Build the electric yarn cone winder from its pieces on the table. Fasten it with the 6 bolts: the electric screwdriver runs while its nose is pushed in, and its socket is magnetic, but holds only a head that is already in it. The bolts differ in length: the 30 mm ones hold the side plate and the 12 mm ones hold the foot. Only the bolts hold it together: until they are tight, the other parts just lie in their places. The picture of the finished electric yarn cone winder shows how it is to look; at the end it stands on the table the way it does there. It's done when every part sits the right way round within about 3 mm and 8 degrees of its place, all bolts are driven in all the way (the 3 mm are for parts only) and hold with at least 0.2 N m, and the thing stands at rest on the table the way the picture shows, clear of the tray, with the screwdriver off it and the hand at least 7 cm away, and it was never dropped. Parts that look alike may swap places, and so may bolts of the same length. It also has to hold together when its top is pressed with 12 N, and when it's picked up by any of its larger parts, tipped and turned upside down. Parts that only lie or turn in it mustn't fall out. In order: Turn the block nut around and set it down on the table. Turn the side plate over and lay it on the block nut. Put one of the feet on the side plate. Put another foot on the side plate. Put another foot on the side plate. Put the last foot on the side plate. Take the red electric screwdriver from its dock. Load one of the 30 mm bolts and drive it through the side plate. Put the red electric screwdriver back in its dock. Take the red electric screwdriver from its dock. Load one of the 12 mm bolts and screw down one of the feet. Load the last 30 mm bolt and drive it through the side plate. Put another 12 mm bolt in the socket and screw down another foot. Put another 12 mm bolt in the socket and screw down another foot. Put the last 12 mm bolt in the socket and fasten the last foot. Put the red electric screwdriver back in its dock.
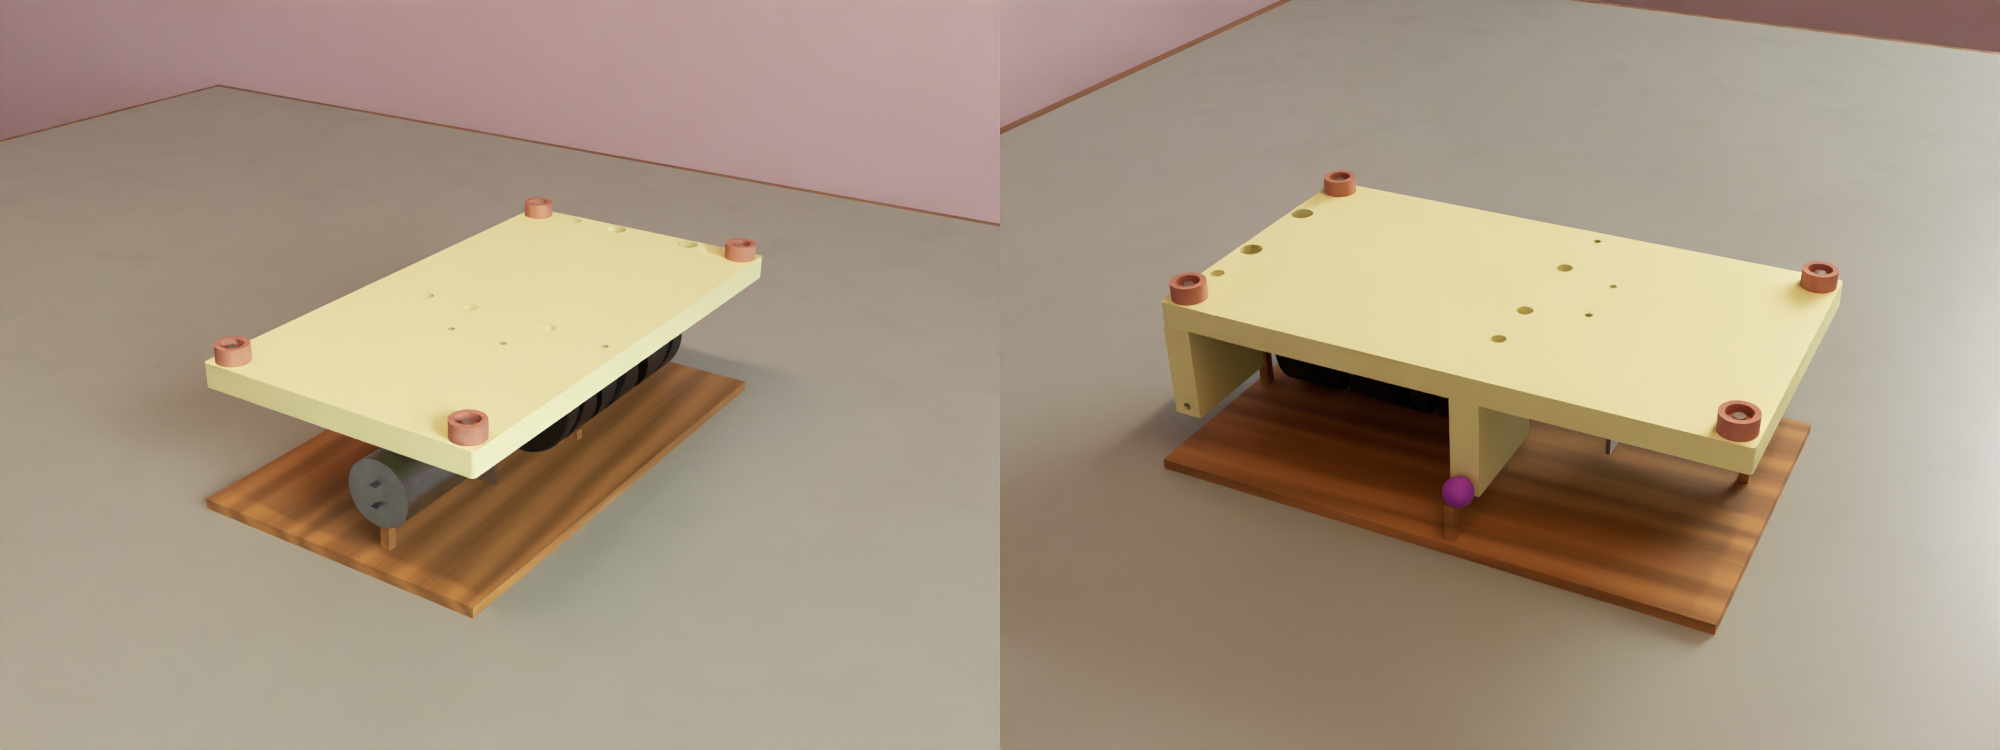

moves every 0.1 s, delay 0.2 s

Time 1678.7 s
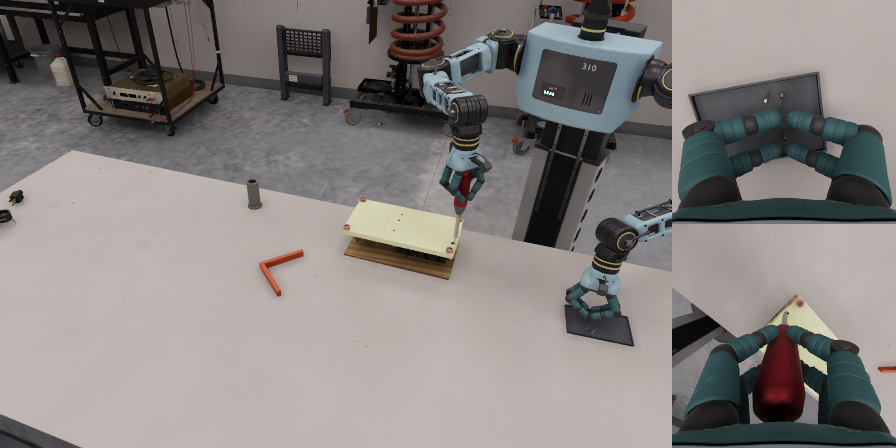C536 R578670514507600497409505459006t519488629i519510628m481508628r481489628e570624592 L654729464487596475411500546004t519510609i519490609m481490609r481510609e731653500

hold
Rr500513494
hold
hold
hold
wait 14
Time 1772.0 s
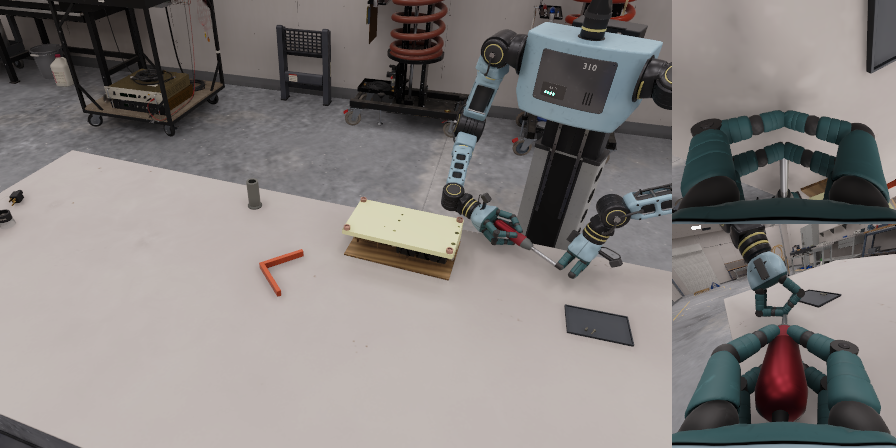C536 R626718533568514428427521435006t519488630i519511629m481507628r481491628e613683640 L654729503470596499432478430000t519505608i519495608m481496608r481505608e738641496

Ri502484492m502487493r502513494 L499498500515505483500
Ri502484492m502487493r502513493 L500497501518506480500
Ri502484492m502487493r502513493 L501497502519506479500
Ri502484492m502487493r502513493 L501497503519506481500
Ri502484492m502487493r502513494 L500498504514504485500
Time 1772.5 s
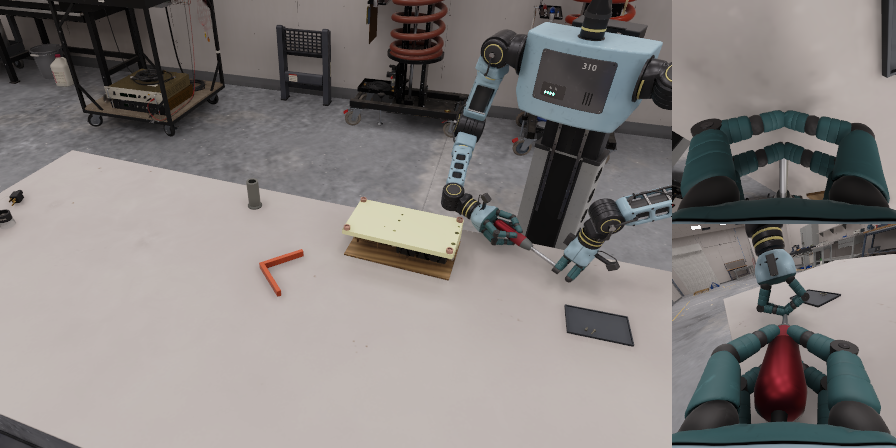C536 R626718533568514428427521435006t519488630i519511629m481507628r481491628e613683640 L655729503491598518426506433000t519505608i519495608m481496608r481505608e729642494

Ri502484492m502487493r502513494 L500500504509503491500
Ri502484492m502487493r502513494 L499500503501501499500
R501499501i502484492m502487493r502513494 L499500502494498506500e508495499
Ri502484492m502487493r502513494 L499500501487496513500
Ri502484492m502487493r502513494 L499499500483495519500
